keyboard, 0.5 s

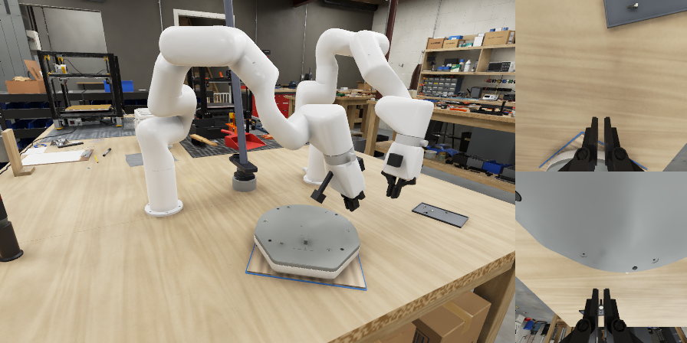R 266 337 697, 37 91 18, -43 0 90, 6. L 442 351 813, -13 99 -7, 52 1 -85, 8. Camera 456, 1 34 94, 100 -2 0

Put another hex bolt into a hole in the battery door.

R> a56 f18 s77 k6 j13 x1 L> d94 f19 w43 i3 q7 l4
